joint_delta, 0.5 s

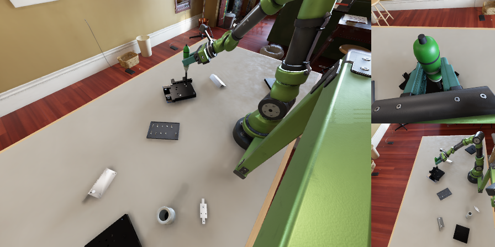R joints 5 8 -19 131 91 45 39, 445 -56 190, 80 28 -53, 33 -94 0, 31. Camera 28 444 537, 38 -45 -81, -76 -65 0

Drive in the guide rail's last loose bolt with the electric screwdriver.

R501506500503510504486469
